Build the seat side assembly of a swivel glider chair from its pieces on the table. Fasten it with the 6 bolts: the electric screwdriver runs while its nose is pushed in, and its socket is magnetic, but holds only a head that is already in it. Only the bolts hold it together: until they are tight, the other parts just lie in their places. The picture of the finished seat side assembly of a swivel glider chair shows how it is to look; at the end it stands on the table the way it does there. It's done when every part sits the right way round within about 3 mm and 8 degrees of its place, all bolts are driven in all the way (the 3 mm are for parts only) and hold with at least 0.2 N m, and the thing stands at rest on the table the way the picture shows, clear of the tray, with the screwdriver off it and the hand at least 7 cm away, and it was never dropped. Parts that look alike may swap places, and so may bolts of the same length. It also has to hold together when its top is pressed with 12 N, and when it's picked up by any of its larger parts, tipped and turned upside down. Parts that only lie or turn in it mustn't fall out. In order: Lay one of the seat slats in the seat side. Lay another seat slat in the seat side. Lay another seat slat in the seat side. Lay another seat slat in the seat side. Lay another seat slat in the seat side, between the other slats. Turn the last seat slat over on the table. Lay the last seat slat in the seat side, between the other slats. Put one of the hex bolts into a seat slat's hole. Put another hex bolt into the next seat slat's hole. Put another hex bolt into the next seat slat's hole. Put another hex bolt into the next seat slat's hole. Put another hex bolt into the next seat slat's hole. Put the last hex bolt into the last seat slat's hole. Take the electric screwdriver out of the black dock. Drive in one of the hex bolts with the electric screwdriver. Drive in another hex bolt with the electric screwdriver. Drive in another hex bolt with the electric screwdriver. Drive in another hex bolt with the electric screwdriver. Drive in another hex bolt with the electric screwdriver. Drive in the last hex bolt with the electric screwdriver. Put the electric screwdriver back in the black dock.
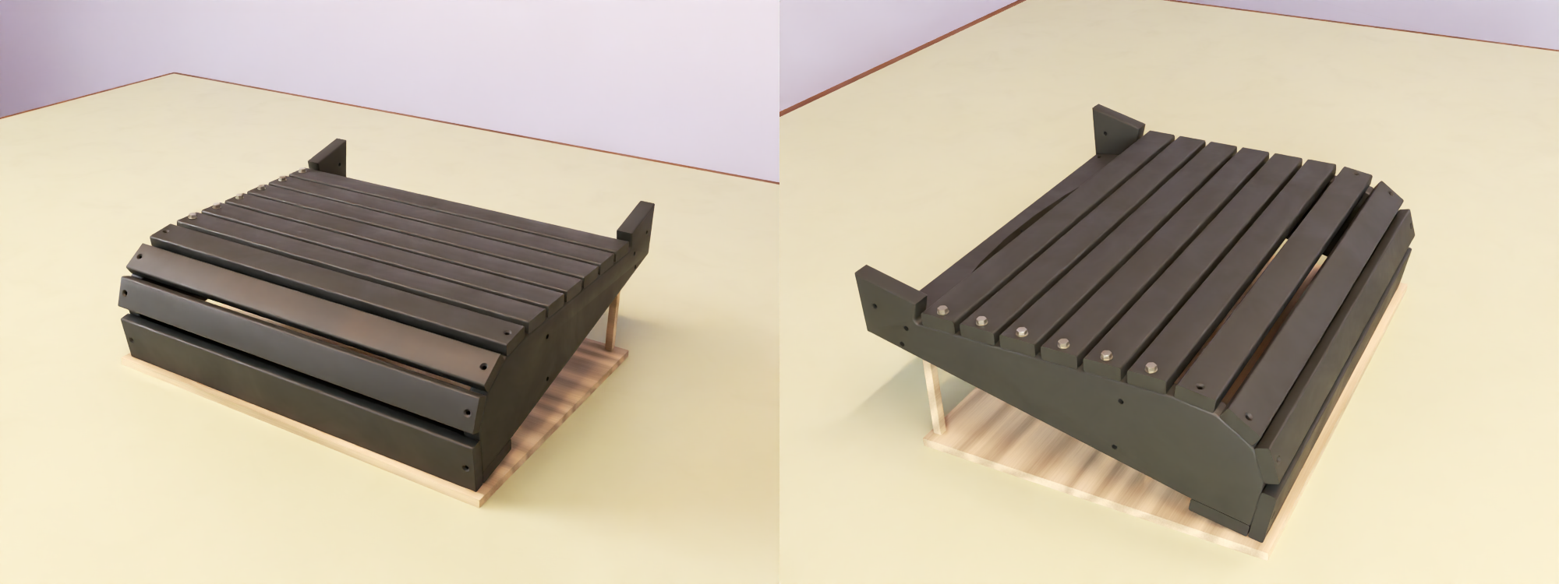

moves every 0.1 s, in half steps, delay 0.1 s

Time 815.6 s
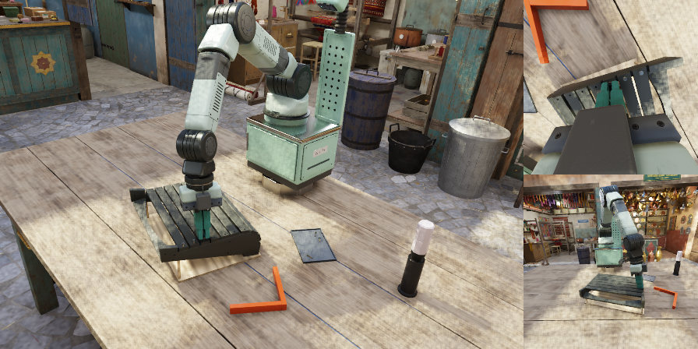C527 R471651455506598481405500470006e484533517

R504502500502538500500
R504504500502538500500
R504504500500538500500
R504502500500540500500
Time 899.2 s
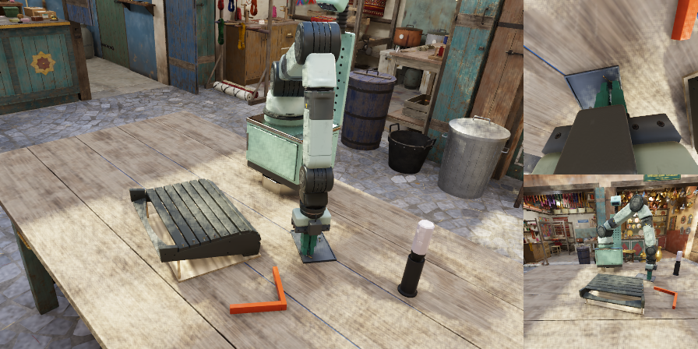C527 R540675473500600501401500484008e536539500

R500508500
R500506500
R500504500
R500500500
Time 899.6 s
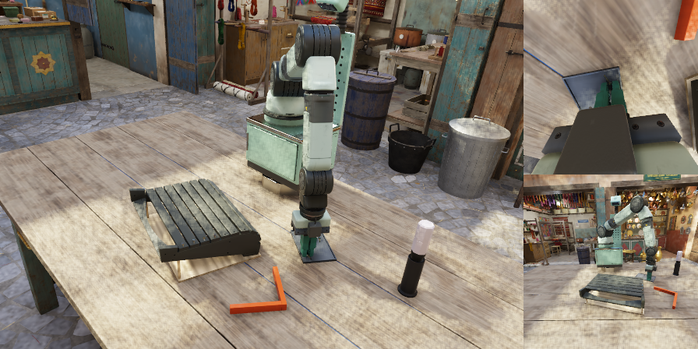C527 R540676473500600501401500484008e536541500

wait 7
R500500500500500500503
R500500500500500500503
R500500500500500500503
R500500500500500500495
hold
hold
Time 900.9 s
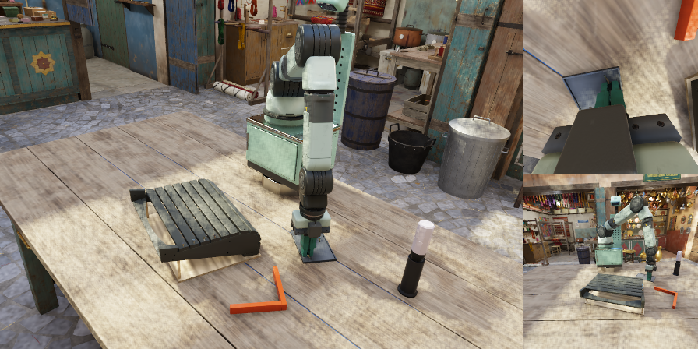C527 R540676473500600501401500484006e536541500

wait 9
R500494500500504500500
R502482500500510500500
R504480502500522500500
R504490504500542500500
